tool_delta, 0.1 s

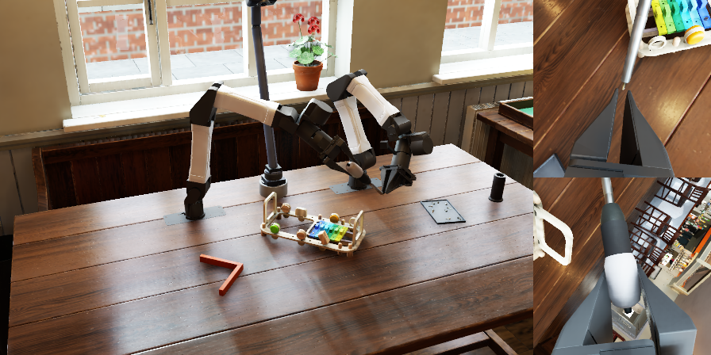R 252 732 1542, 72 45 -53, 64 -72 26, 34. L 363 835 1611, -30 66 -69, -71 33 62, 10. Camera 952, 0 44 90, 100 1 0

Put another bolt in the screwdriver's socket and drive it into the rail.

R499499497501501498490 L488493490498496504499
